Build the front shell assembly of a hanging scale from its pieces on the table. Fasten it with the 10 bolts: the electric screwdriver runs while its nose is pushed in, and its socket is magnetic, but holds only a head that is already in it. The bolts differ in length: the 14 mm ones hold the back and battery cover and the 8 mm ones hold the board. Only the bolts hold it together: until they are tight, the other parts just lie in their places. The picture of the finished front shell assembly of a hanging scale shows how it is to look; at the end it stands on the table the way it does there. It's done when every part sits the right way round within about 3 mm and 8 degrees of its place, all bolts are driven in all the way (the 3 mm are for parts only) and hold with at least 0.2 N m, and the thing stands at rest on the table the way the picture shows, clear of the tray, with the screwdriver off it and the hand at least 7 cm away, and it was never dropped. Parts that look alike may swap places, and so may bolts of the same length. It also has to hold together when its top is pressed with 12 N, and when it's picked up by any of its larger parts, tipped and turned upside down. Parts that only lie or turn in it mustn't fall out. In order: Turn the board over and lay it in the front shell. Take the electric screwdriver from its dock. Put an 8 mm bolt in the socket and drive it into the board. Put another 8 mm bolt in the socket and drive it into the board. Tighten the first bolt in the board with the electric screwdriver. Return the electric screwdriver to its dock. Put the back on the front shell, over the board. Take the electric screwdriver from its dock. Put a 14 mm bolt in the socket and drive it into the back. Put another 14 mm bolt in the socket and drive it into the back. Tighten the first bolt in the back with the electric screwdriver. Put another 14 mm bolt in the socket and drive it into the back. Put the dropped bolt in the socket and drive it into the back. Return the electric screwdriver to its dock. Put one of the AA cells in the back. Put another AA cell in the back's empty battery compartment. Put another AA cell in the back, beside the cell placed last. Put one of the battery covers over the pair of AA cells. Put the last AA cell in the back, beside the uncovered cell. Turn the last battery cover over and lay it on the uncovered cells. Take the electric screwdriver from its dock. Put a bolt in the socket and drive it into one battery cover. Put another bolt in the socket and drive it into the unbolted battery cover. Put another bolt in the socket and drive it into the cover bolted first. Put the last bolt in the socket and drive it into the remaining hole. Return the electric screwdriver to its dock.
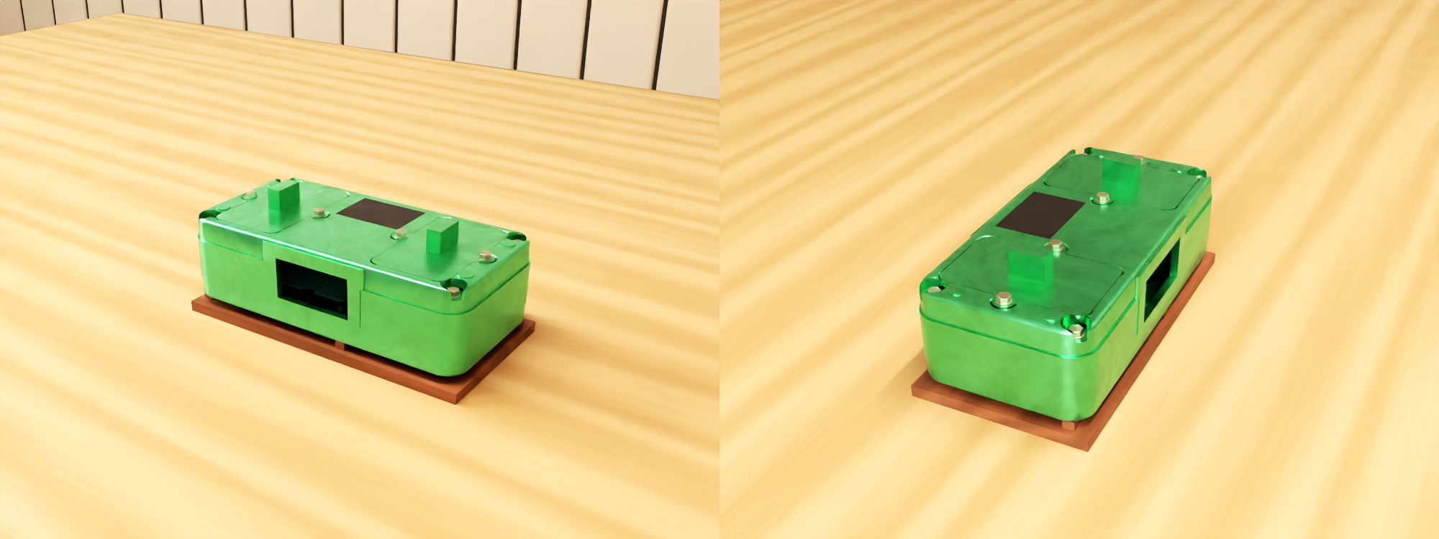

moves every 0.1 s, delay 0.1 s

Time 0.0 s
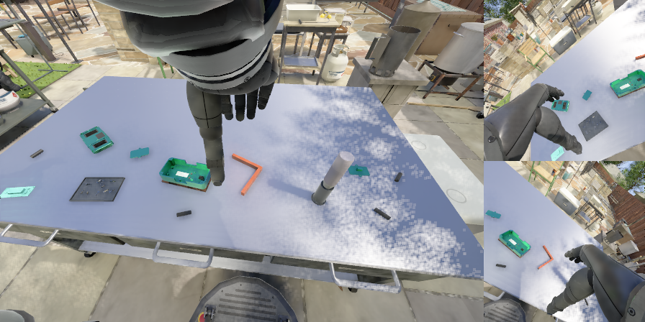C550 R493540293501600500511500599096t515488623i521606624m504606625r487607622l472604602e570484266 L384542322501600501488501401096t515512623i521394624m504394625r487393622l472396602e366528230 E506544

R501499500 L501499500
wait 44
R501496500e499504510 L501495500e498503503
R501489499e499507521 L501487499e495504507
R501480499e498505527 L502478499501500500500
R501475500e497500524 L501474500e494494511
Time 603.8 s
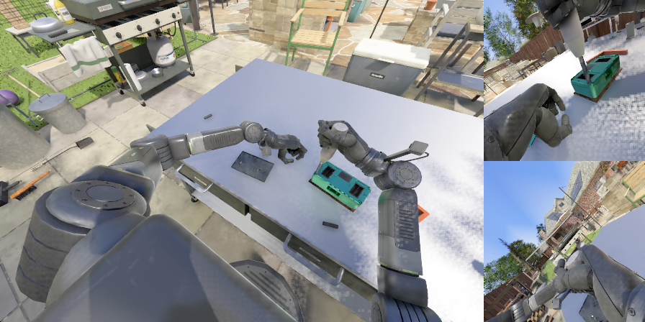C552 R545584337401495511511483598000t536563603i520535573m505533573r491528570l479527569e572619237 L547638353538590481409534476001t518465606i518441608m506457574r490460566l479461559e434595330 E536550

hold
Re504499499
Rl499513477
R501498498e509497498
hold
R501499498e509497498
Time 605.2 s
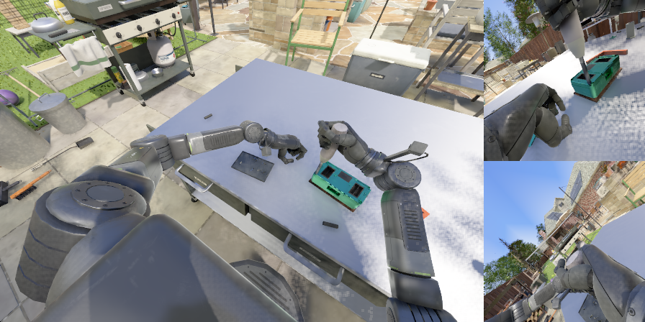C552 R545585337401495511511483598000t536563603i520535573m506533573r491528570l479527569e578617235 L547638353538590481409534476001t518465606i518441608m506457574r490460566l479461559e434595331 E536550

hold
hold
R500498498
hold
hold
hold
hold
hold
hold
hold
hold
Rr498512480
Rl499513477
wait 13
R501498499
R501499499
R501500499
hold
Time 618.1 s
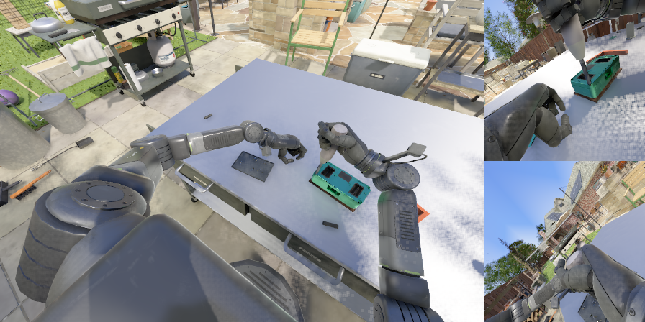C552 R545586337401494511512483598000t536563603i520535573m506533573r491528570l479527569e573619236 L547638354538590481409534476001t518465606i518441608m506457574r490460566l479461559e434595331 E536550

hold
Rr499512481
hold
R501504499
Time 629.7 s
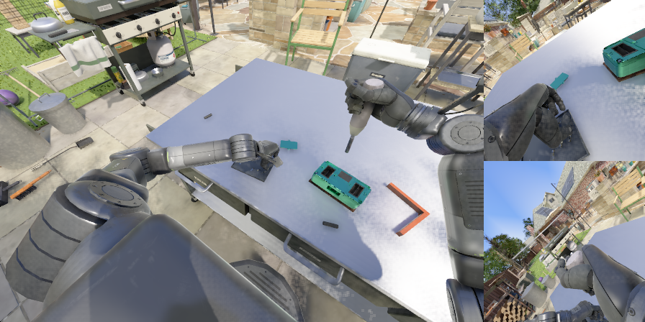C553 R555557341402506517516489598000t537563603i520535573m505533573r491528570l479527569e596599241 L523639352518598500446510416003t518466606i518440608m506456574r490460566l479461559e421598323 E536550

R536461503498504507500 L474501495498474511500
R532466502498503507500 L477501495498478510500
R527469501498503506500 L481501496499482508500
R520477500498502504500 L486502497499487506500
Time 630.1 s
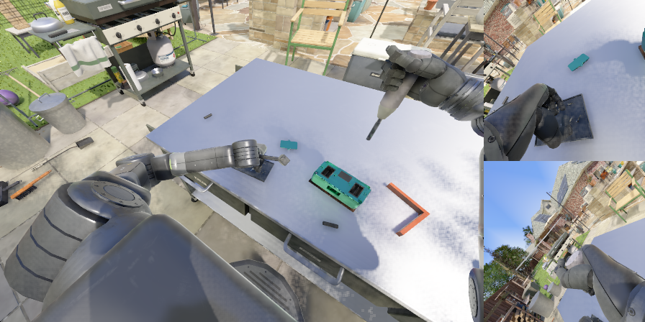C552 R568544343402497521521493598000t537563603i520535573m505533573r491528570l479527569e600592244 L513640351507600502473503404003t518466606i518440608m506456574r490460566l479461559e424602321 E536550

R513483499499501502500 L492501498499491504500
R506491499 L496500498
R502495499500501500500 L498499499
L499499499500500501500
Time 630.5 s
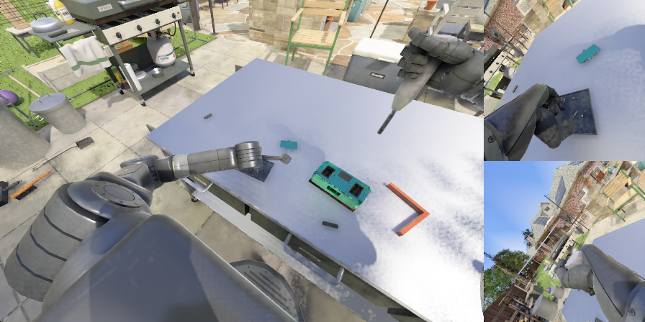C553 R574537343403493522523496597000t537563603i520535573m505533573r491528570l479527569e602588245 L509641351502600501487501401003t518466606i518440608m506456574r490460566l479461559e426604320 E536550

L500499499
hold
hold
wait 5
L501500499
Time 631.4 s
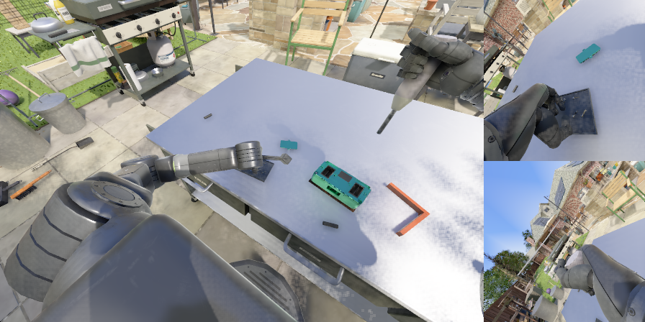C553 R574537343403492523524496597000t537563603i520535573m505533573r491528570l479527569e602588245 L509641351501600501487501401003t518466606i518440608m506456574r490460566l479461559e426604320 E536550

L504504499
L507507498
L508510497500499500500
L507510497
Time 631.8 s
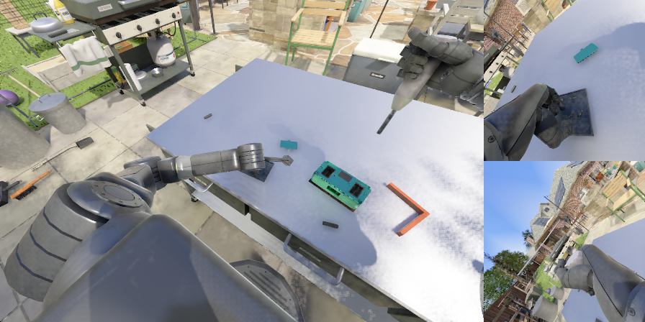C553 R574537343403492523524496597000t537563603i520535573m505533573r491528570l479527569e602588245 L510643351501600501487501401003t518466606i518440608m506456574r490460566l479461559e427605320 E536550

L504509498e504502499
L501507499
L499504500
hold
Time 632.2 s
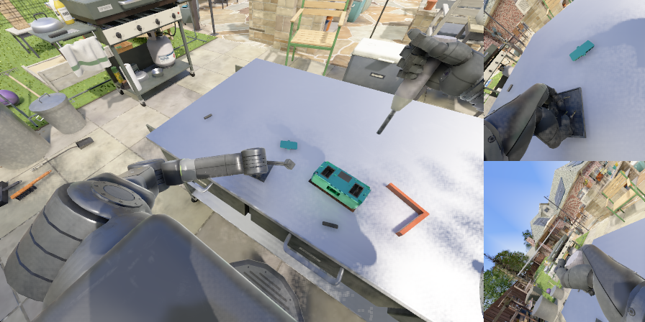C552 R574538343403492523524496597000t537563603i520535573m505533573r491528570l479527569e602588245 L512647351501600501488501401003t518466606i518440608m506456574r490460566l479461559e429606319 E536550

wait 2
Li499499500
hold
Lt500496500i500503500
L500499499t500495500i501504501
hold
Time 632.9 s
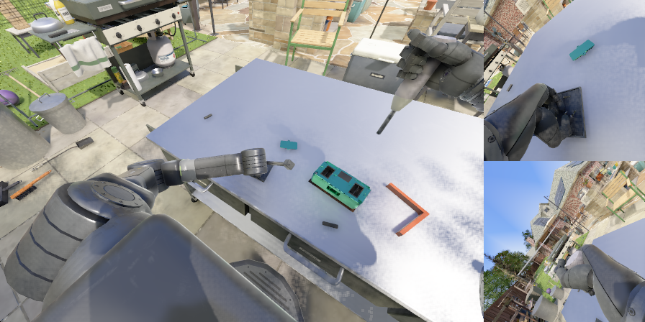C552 R574538343403492523524496597000t537563603i520535573m505533573r491528570l479527569e602588245 L512647351501600501488501401001t518465606i518441607m506456574r490460566l479461559e429606319 E536550

Li501505500
Lt500499500i500505500
Lt500499500
Lt500497500
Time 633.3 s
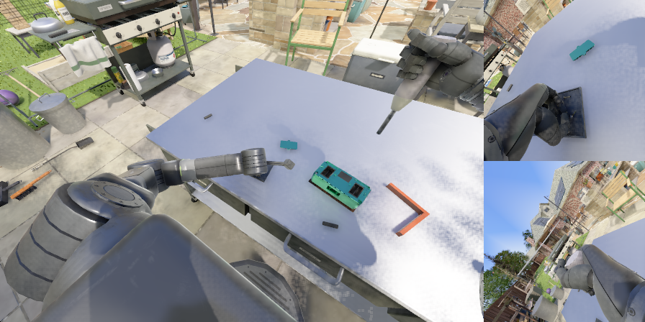C552 R574538343403492523524496597000t537563603i520535573m505533573r491528570l479527569e602588245 L512647351501600501488501401000t518461606i519447608m506456574r490460566l479461559e429606319 E536550

L500498499t500500499
L500496499t500498498i500502498m500500498r500500498l500500499
Rr498512481 L500494499m500500497r500500497l500500498
L500493499t500498499i500503498m500500497l500500497
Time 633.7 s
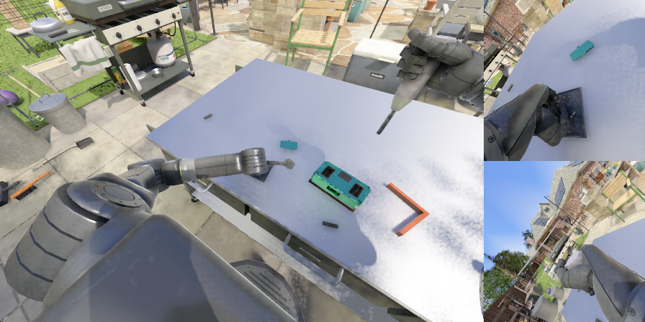C552 R574538343403492523524496597000t537563603i520535573m505533573r491528570l479527569e602588245 L512646351501600501488501401000t518461606i519448608m506457573r490460565l479461559e429606319 E536550

Lm500500497r500500497
Lm500500497r500500497l500499498
Lm500500497l500499498
Lr500499498
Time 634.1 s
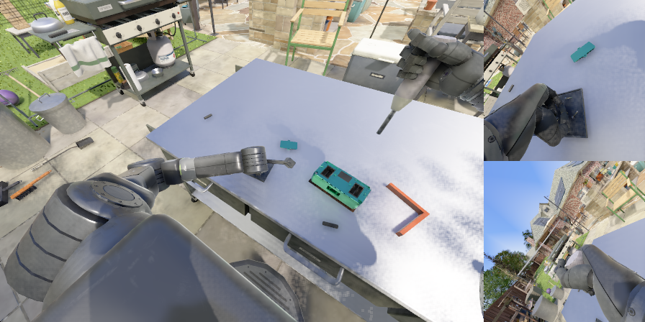C552 R574538343403492523524496597000t537563603i520535573m505533573r491528570l479527569e602588245 L512645351501600501488501401000t518461606i519448608m506456569r490460561l479460555e429606320 E536550

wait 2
L500496499i500502499
L500491499t500499500r499500501
L500487499m500500501l500500501
L500485499m500500502r500500502
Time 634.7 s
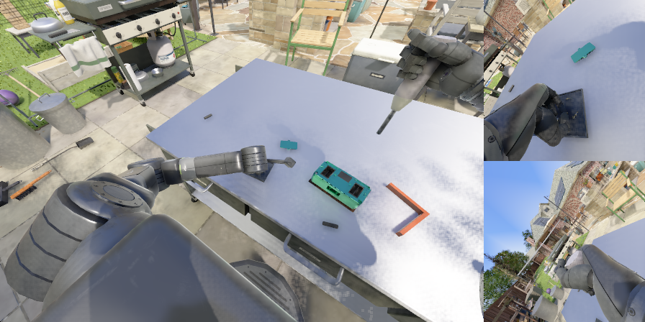C552 R574538343403492523524496597000t537563603i520535573m505533573r491528570l479527569e602588245 L512645351501600501488501401000t518461606i519448608m506456568r490459560l479460555e429606320 E536550

L500488499i500501499l501500502
L500492499m500500502r500500502
Rm500509482
Lt500500501l500501501
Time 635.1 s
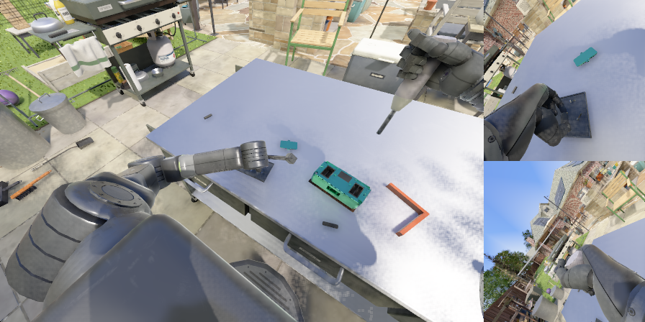C552 R574538343403492523524496597000t537563603i520535573m505533573r491528570l479527569e602588245 L512640351501600501488501401000t518461606i519448608m506457570r490459562l479460556e430605321 E536550

Lm500500501
hold
Lt500499499i500501500m500500501r500500501
Rm499509482
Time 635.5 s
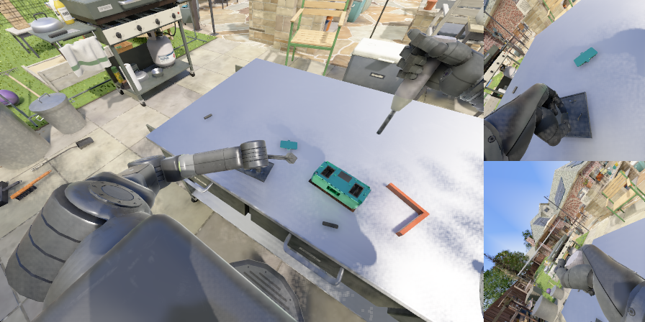C552 R574538343403492523524496597000t537563603i520535573m506533573r491528570l479527569e602588245 L512640351501600501488501401000t518461607i519448607m506457571r490459563l479461557e430605321 E536550

hold
Rr499512480
hold
hold
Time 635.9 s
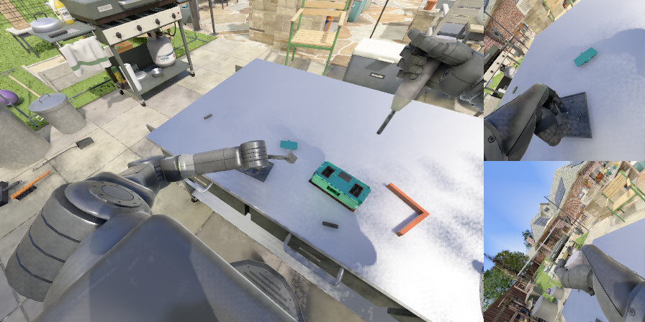C552 R574538343403492523524496597000t536563603i520535573m505533573r491528570l479527569e602588245 L512640351501600501488501401000t518461607i519448608m507457571r490459564l479461557e430605321 E536550

L500496499m500500501
L500491499
L502485499501501501500
L505481498503503503500
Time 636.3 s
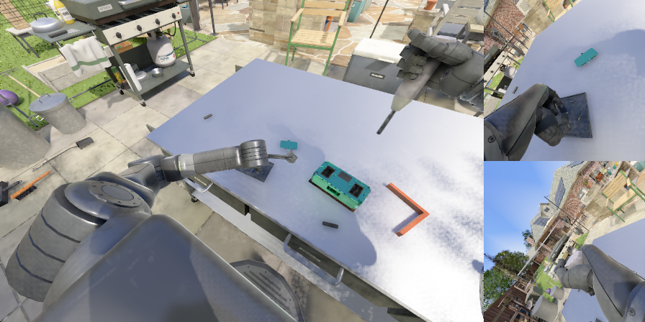C552 R574538343403492523524496597000t537563603i520535573m505533573r491528569l479527569e602588245 L512639351501600501488501401000t518461606i519448608m507457572r490459564l479461557e430605321 E536550

Rm500509482 L510480497505506507500
L516483498508511511500
L522486498511514515500
L524487498512516517500e534492515
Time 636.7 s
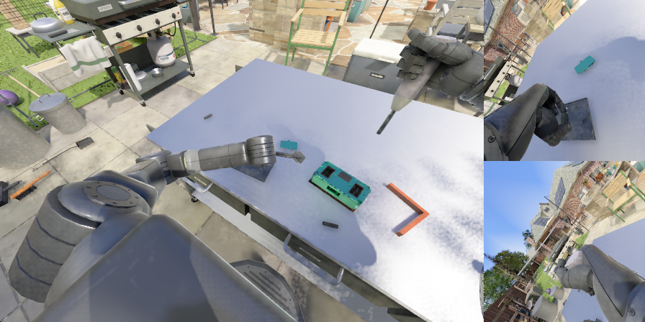C552 R574538343403492523524496597000t537563603i520535573m505533573r491528569l479527569e602588245 L515632350493599508479506402000t518461606i519448608m507457572r490459564l479461557e436604325 E536550

R497498500r499512481 L525486497513517517500
R493497504 L524486497513516517500
R484497511 L524486497513516517500
R473497520 L523487498513517517500
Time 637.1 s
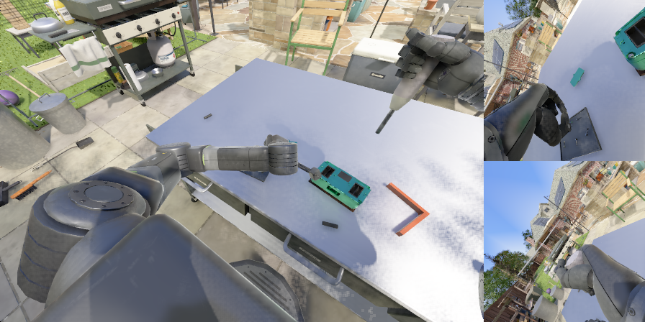C552 R573537344403492523524496597000t537563603i520535573m505533573r492528570l479527569e601588245 L523627350476594526458514410000t518461606i519448608m507457572r490459564l479461557e449600330 E536550

R463497528 L522487498513517517500
R454498533 L522487498513517517500
R451498535 L523487498512517517500e524484508
R451498534r498512481 L523487497512516516500
